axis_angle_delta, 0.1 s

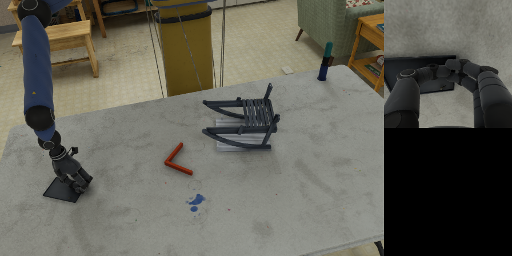R 819 -632 4, 9 12 -99, 52 84 15, 0, tips 0 -6 156, 15 4 158, -15 6 159. Base. Camera 1745 -294 1038, -74 11 -66, 21 98 -7

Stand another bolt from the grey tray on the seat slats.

position: -0.1 0.0 0.1; thumb: 0.0 0.2 -0.1; index: 0.0 -0.1 0.0; middle: 0.0 -0.3 -0.1
